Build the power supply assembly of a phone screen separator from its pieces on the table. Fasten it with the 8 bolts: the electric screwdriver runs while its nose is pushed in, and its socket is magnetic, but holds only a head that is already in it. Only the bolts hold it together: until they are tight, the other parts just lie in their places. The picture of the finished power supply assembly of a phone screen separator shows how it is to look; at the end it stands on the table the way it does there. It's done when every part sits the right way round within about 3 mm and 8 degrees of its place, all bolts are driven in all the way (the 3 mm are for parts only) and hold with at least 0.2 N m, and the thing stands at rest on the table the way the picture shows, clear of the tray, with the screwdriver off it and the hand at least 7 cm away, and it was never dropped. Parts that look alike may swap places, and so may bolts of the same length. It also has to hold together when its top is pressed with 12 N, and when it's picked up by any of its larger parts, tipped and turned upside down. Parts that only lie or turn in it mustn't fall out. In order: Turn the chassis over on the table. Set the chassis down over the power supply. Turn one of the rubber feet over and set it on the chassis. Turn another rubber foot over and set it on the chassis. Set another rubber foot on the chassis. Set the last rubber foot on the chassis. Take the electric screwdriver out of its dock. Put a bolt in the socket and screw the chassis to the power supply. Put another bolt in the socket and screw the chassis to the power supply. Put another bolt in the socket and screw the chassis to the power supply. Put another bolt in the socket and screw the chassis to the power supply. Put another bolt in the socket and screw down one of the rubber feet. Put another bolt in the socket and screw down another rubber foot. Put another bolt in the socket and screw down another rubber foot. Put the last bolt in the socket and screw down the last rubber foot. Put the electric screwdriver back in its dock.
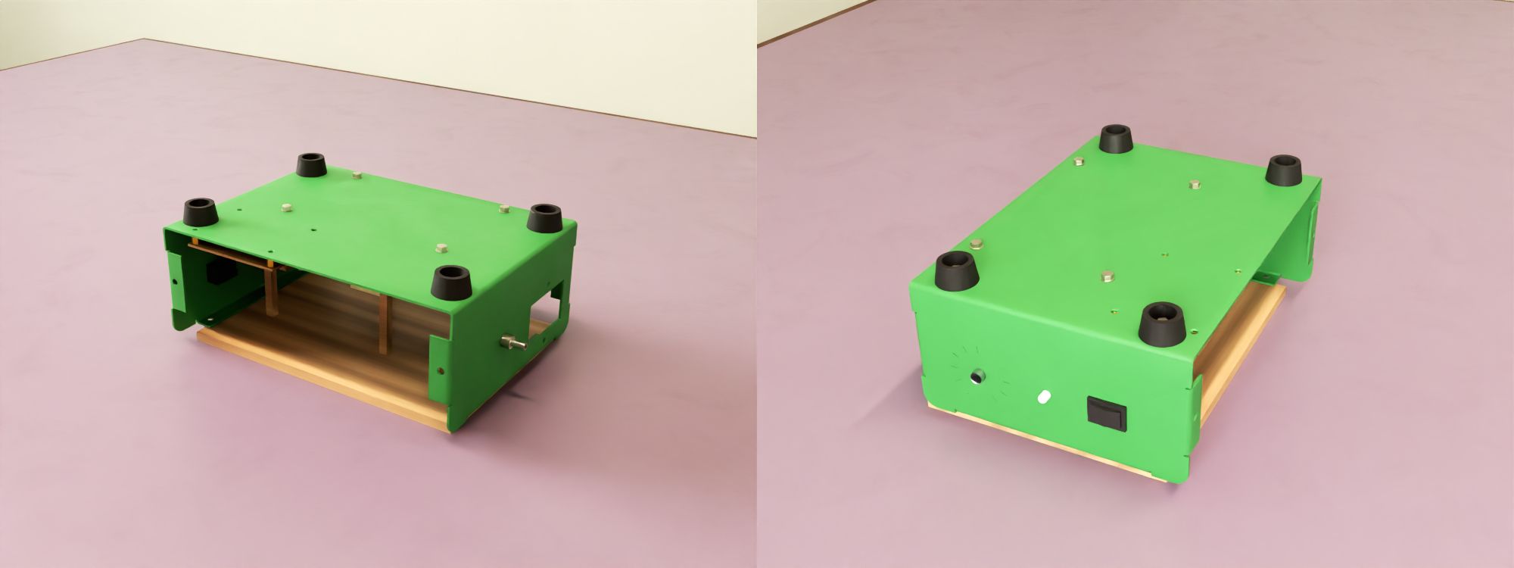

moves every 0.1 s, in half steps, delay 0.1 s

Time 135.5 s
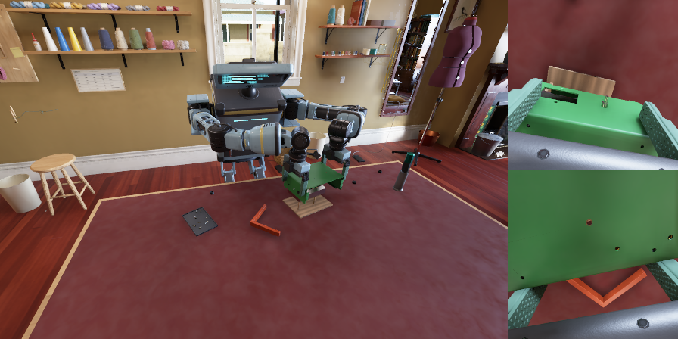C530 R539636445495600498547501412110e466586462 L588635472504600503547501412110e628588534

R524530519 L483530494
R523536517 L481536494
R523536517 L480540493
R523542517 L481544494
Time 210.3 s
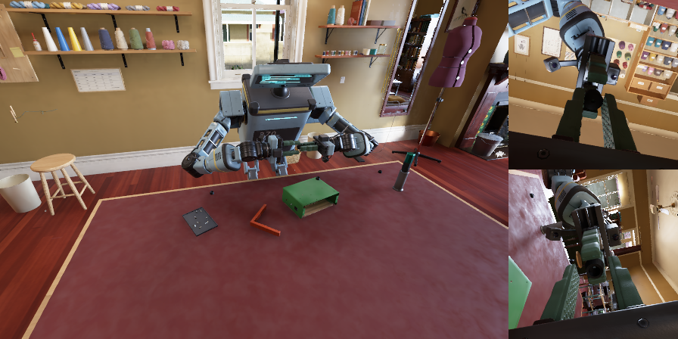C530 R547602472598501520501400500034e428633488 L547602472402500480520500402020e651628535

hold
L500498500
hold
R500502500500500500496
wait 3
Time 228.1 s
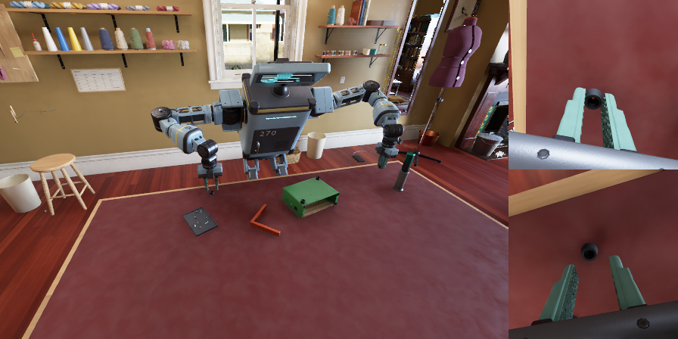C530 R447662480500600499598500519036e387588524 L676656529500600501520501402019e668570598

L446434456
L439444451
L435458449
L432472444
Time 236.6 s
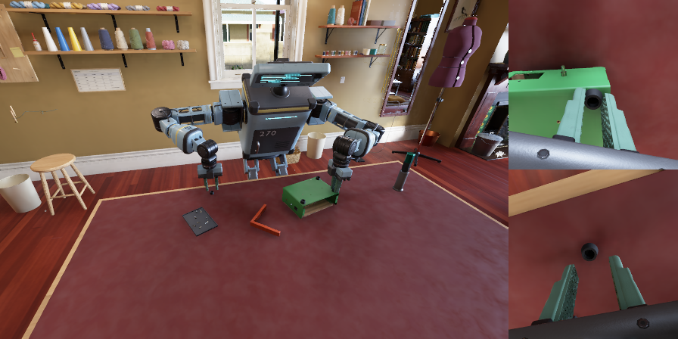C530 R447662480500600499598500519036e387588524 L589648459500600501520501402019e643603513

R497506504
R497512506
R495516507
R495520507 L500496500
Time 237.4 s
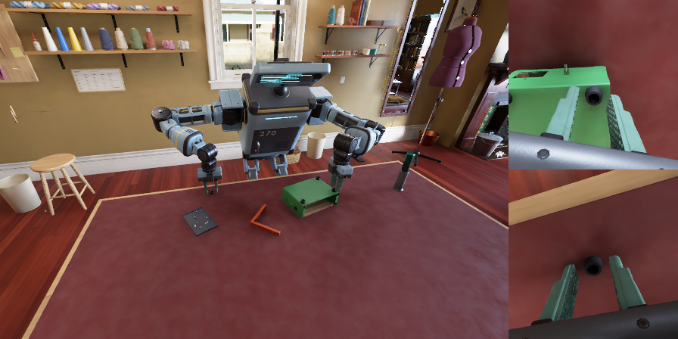C530 R446668482500600499598500519036e387589525 L590644459500600501520501402032e643602513

R500502500 L532428508500510500500e522440511
R500502500500500500481 L541422512500514500514
L549420514500516500500e530434525
L557422517502518499500e533428534
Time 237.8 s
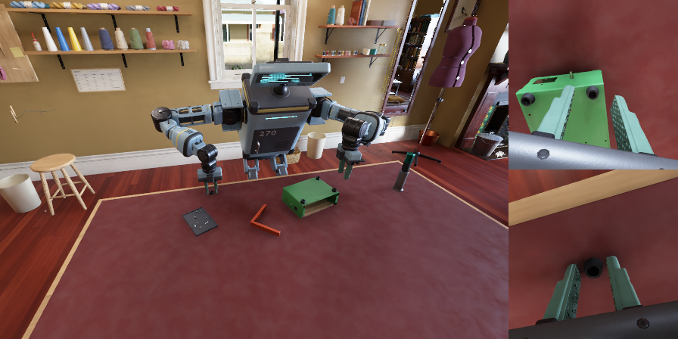C530 R446669482500600499598500519020e387589524 L599626462500600500509500400046e650588517

L567432522502520499500e536436544
R500500500 L574450526500522500500
L583470530500526500500
L590482530500528500500
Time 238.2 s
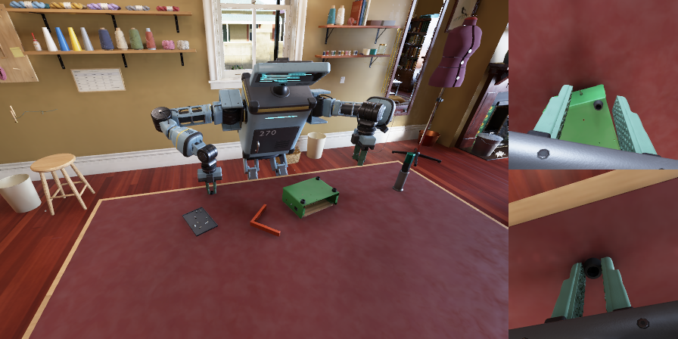C530 R446669482500600499598500519020e387589524 L615614467500600500492500400046e658579528

L595492532502530499500
L597498531502530499500
L597500531500530500500
L600502532500530500500e528502562
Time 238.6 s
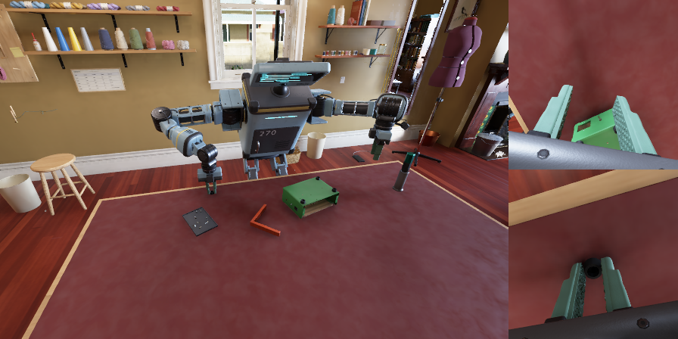C530 R446669482500600499598500519020e387589524 L636613474500600501469501405046e666581542

Re500504500 L600502532500530500500
L599502530499530498500e519502551
L599502530501532497500
R500500500500500500500 L596496529499532498500
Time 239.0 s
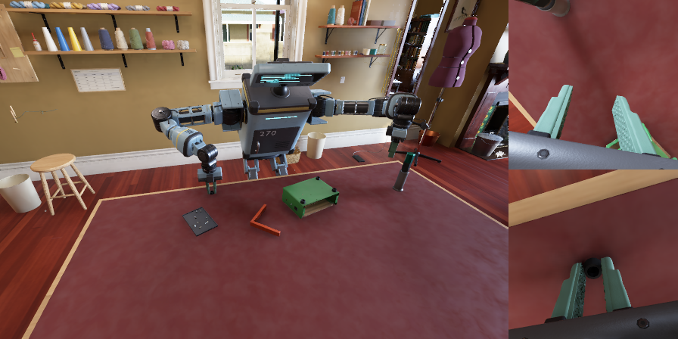C530 R446669482500600499598500519020e387589524 L655614480500600500451500413046e669582551

R500502500 L596504529500530500500
L595502528500528500500
L582502525502526499500
L569500521502522499500
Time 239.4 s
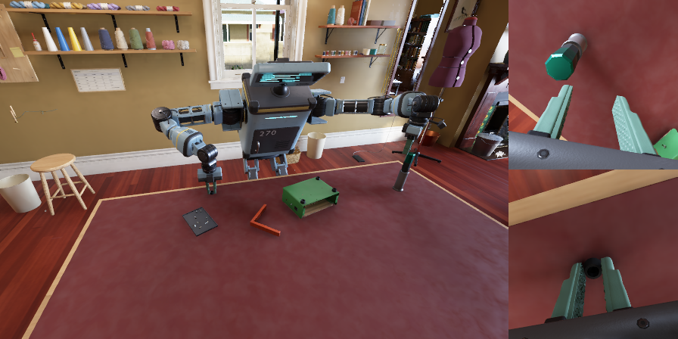C530 R446669482500600500598500519020e387589524 L678614488500600501431500428046e672582560

L549500514499516498500
L530500509499510498500
L514500504
hold
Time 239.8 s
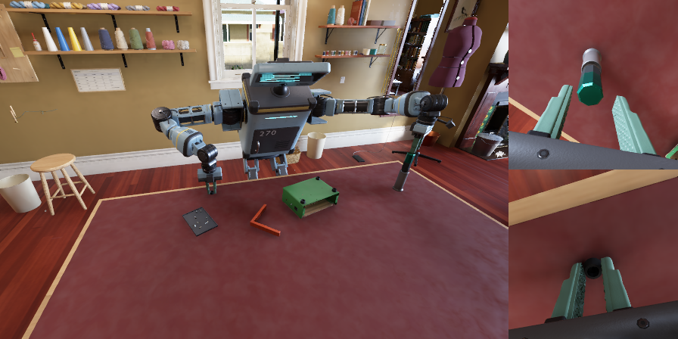C530 R446669481500600500598500519020e387589524 L686614490500600501425500434046e672582561

hold
hold
hold
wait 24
R500496500
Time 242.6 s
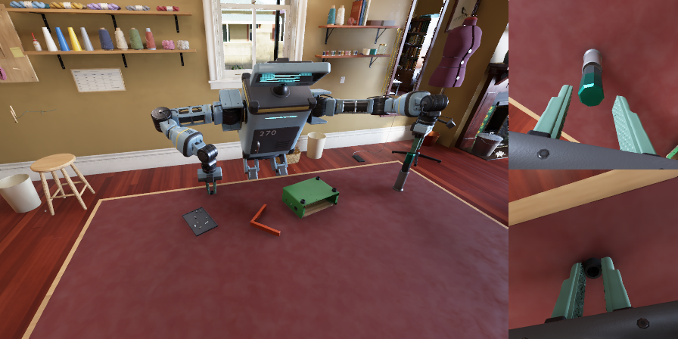C530 R446669481500600500598500519020e387589524 L686614490500600501425501434046e672582561

R501488502
R503474501
R511458499
R522444495
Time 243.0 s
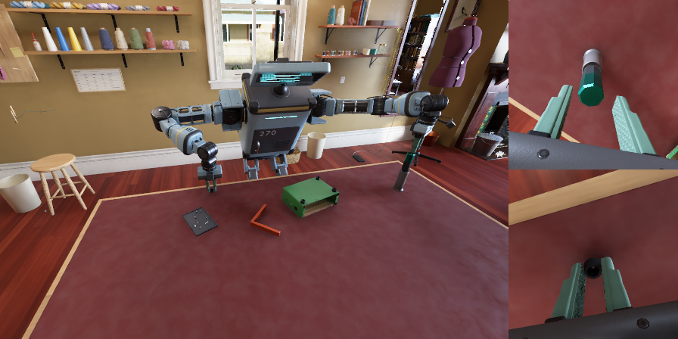C530 R447665482500600500598500519020e387588525 L686614490500600501425501434046e672582561

R536434491
R549430489
R560434485
R570444482e535510419
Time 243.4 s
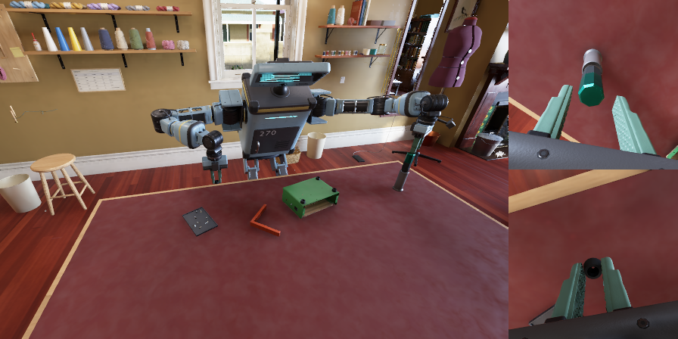C530 R457648479500600499598500519020e390589516 L686614490500600501425501434046e672582561

R581458481
R590472480 L500502500
R600486482e573510396
R603494480 Le501496502
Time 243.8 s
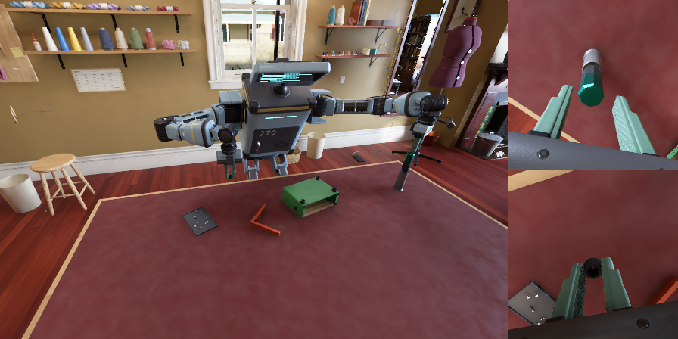C530 R477642475500600500598500519020e403592494 L685614490500600501425501434046e672583561

R601498476
R600500475
R599504477
R599502477
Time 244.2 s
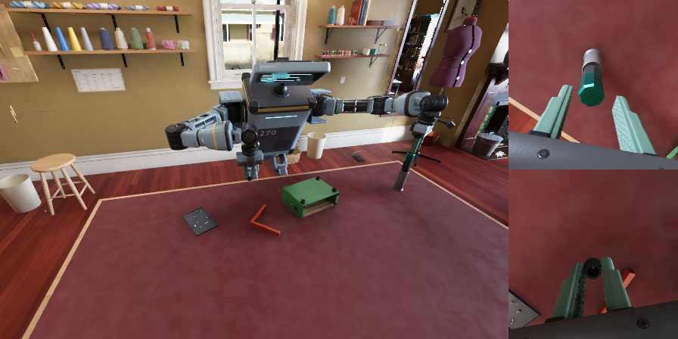C530 R499641470499600500598501519020e423593477 L686614490500600501425501434046e672582562

R599500477
R597500476
R596500475
R592500477
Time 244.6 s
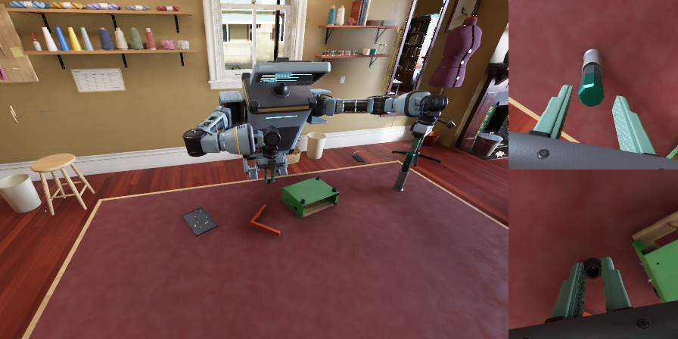C530 R518642465499600500598501519020e439595469 L686614490500600501425501434046e672582562

R582500480
R566502482
R545502487
R527500492
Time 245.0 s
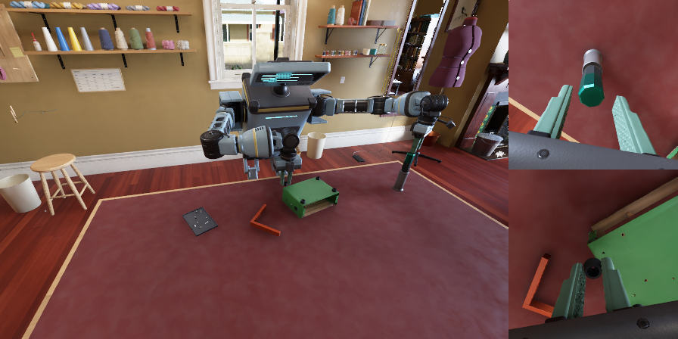C530 R536642461499600500598501519020e459595465 L686614490500600501425501434046e672582562

R512500498
hold
hold
hold
hold
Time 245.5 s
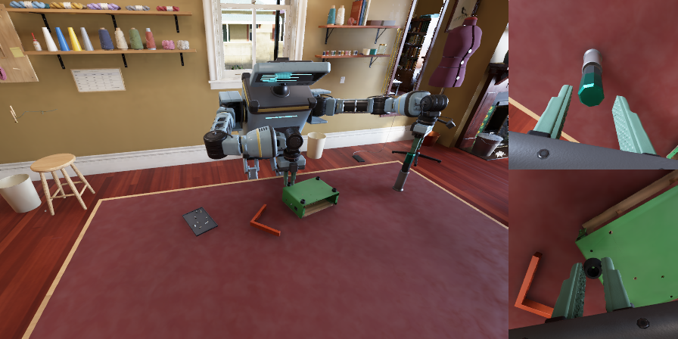C530 R537642460500600500598500519020e461595465 L686614490500600501425501434046e672582562

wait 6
R500504500
R499510503
R499518507
R500522509
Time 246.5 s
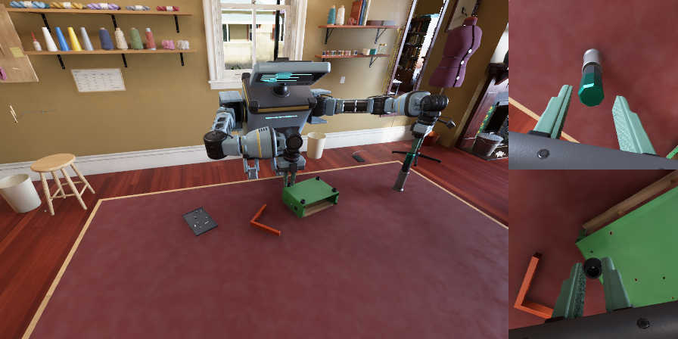C530 R537643461500600500598500519020e461596465 L686614490500600501425501434046e672582562

R499522507
R499518507
R498514505
R499508503
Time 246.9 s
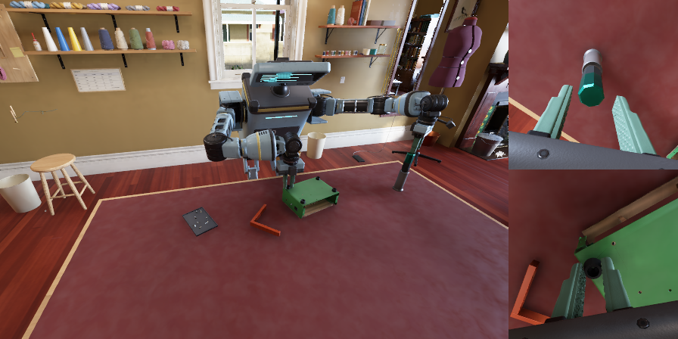C530 R537648463500600500598500519020e460598465 L686614490500600501425501434046e672582562

R500504500
hold
hold
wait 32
R500500500500500500513
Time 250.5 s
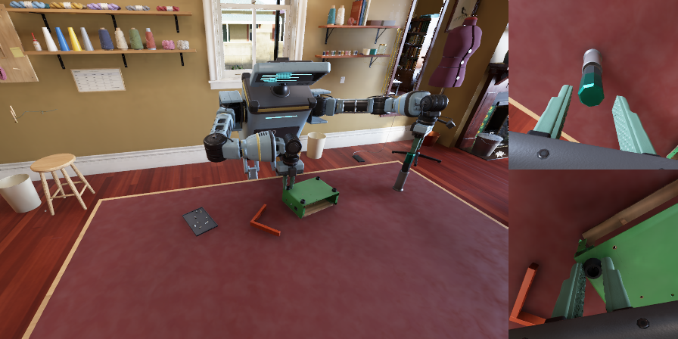C530 R537649463500600500598500519020e460599465 L686614490500600501425501434046e672582562

hold
hold
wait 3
R500498500
R497488499
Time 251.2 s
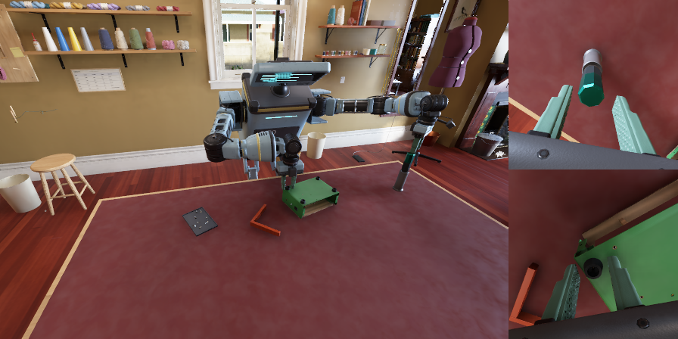C530 R537649463500600500598500519033e460599465 L686614490500600501425501434046e672582562

R495476498
R483472494500506500500
R469474490500512500500
R446480484500520500500e447484504
